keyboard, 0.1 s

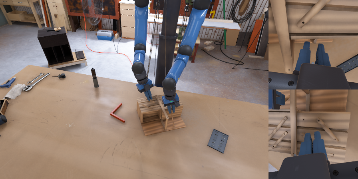R 93 757 765, 34 91 -25, -88 21 -43, 7. L 237 816 705, 19 98 -4, 97 -19 13, 16. Base. Camera 948, -1 67 75, 100 1 0

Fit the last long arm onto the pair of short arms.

L> d1 f7
